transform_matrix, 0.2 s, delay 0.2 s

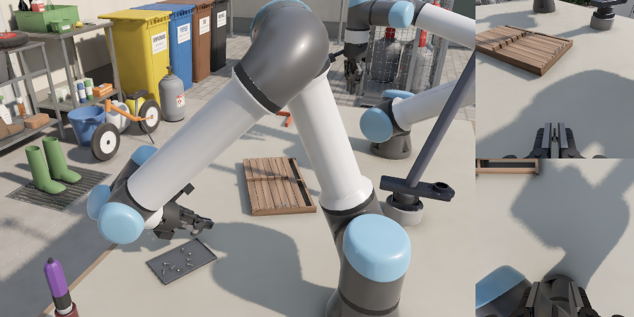R 220 -330 1023, -1 0 -100, 45 -89 0, 30. L 473 319 834, -47 -70 -54, -83 56 0, 6. Camera 72 1046 1454, 34 -82 -47, -93 -38 -2
right matrix: 0.895 0.447 -0.008 0.220 0.447 -0.895 0.001 -0.330 -0.007 -0.004 -1.000 1.023; gripper: 0.030
left matrix: -0.301 -0.830 -0.470 0.473 -0.452 0.558 -0.696 0.319 0.840 0.003 -0.543 0.834; gripper: 0.006

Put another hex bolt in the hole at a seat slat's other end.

right matrix: 0.895 0.446 -0.007 0.220 0.446 -0.895 0.002 -0.331 -0.005 -0.005 -1.000 1.023
left matrix: -0.276 -0.922 -0.271 0.465 -0.664 0.387 -0.640 0.235 0.695 0.003 -0.719 0.849; gripper: 0.005
